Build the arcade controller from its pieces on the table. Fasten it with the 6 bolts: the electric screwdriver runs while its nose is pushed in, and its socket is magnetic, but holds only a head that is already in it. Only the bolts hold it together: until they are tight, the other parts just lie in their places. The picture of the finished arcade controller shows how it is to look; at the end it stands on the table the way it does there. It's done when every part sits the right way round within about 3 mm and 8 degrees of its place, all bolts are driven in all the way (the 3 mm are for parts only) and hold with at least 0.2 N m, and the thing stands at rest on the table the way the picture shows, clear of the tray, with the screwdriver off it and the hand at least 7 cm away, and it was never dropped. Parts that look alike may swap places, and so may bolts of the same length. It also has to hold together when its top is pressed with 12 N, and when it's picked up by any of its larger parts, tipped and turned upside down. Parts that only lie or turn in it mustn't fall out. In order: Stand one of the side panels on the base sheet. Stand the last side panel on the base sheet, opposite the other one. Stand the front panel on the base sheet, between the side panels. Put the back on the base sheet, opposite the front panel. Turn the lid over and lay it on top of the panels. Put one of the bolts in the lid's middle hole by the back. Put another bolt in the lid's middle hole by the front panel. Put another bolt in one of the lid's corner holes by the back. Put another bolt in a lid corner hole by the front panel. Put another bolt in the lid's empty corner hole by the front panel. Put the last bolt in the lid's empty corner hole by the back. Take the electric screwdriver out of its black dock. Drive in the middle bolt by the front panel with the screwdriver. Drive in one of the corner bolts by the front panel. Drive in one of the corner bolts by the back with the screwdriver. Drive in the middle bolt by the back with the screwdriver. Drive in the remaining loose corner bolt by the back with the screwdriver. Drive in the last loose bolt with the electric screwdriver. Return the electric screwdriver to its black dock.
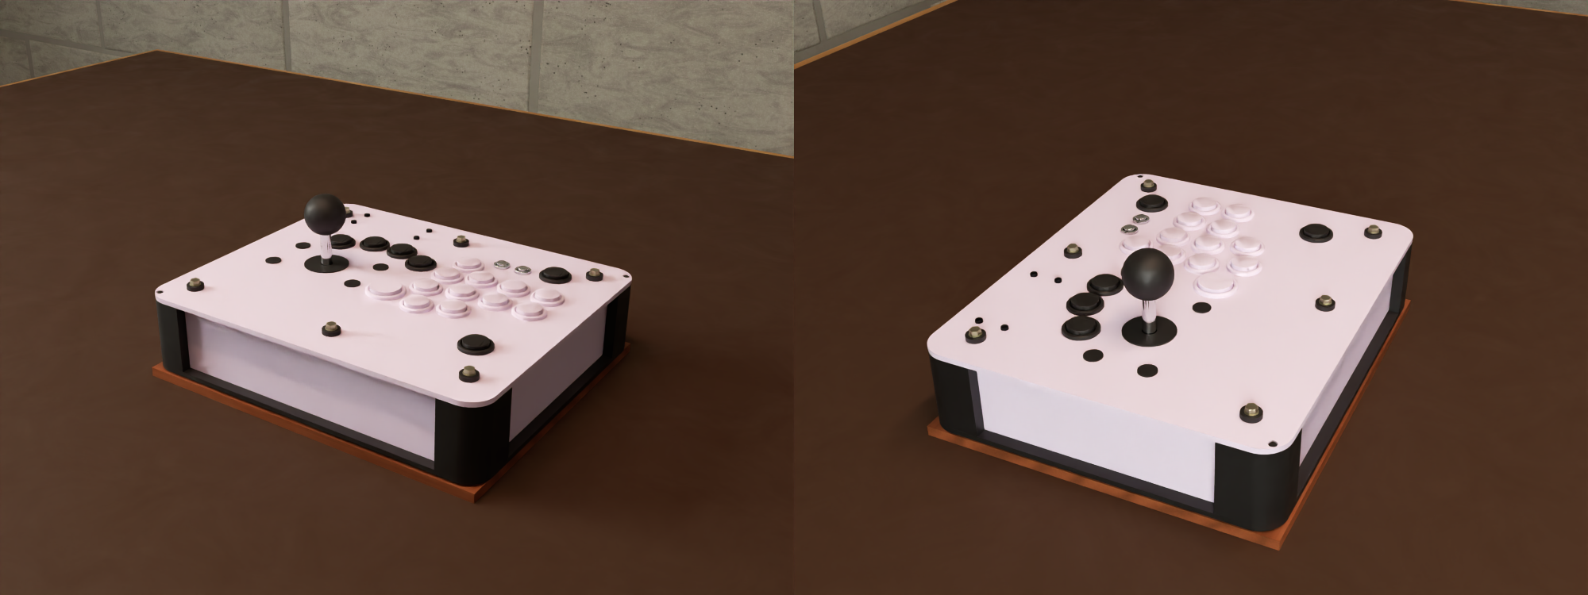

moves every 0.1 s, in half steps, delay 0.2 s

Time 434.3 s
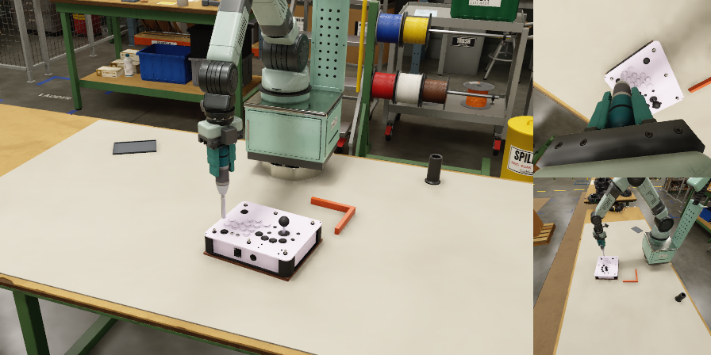C527 R474657563500600500579500561033e493545624

R488508481
hold
hold
R500498500
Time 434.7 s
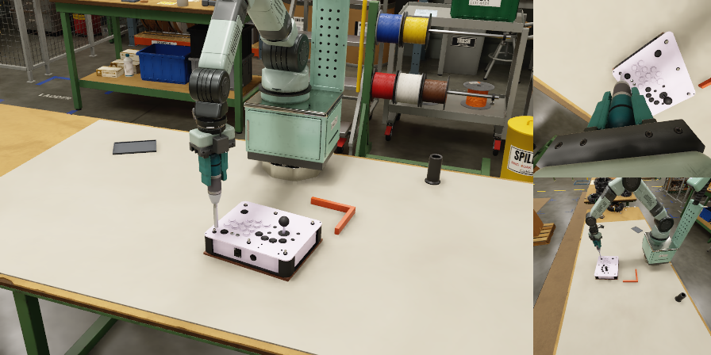C527 R470659557500600500579500561033e490551619

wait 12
R497498499
R492496497
R492498497
R496500497
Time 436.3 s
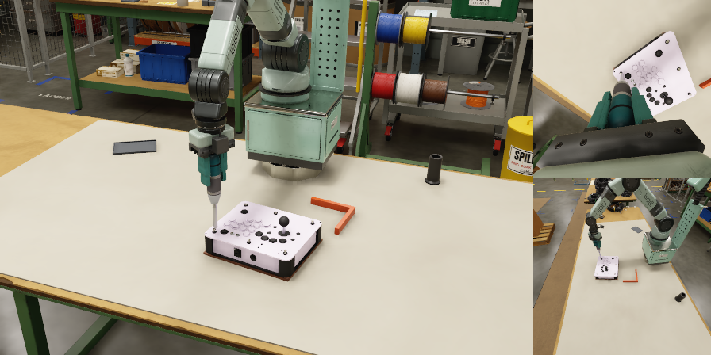C527 R470659557500600500579500561033e490551619

R499502498
R499504498
R500504500
R500504500
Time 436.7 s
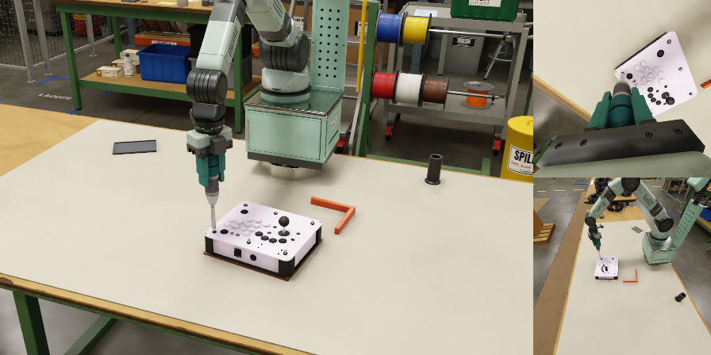C527 R469659556500600500579500561033e489552619

R500506500
R498510501
R498512501
R498510501
